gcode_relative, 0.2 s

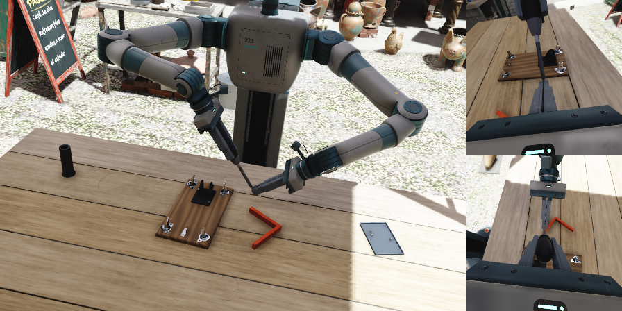R 595 -22 229, 0 55 -84, 100 -5 -4, 33. L 596 74 99, 0 -78 -62, -100 0 0, 2. Base. Camera 1760 149 982, -83 -12 -54, -19 98 8

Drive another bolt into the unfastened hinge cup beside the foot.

T1 G91 G1 X0.0 Y3.0 Z0.8 A0.0 B0.0 C0.0 S22.7
T2 G91 G1 X0.1 Y0.8 Z-0.1 A0.0 B0.0 C0.0 S0.0
